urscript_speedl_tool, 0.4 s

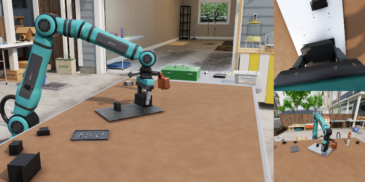R 30 427 1471, -12 99 -6, -49 0 87, 77. Camera 475, 0 25 97, 100 0 0

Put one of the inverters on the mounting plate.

speedl(in_tool([-0.003, 0.001, 0.003, 0.00, 0.00, 0.00]), a=5)
rq_move(101)
